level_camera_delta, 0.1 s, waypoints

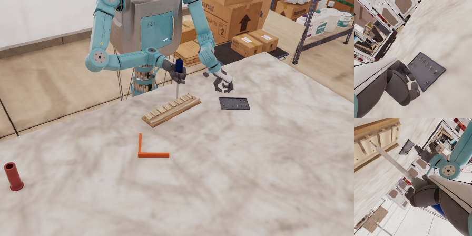R 75 883 1338, 27 6 -96, 96 3 27, 0, tips 37 63 103, 19 34 73, 5 33 72. L 299 1017 1449, 0 100 0, -100 0 5, 0, tips 18 -36 106, 18 -58 108, 6 -43 74. Base. Camera 1060, 4 64 77, 100 -6 0

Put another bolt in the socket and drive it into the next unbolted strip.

R500501500501500500500t498502499i503513482m500511484 L500500500t500499500i500500500m500500500 B500500500
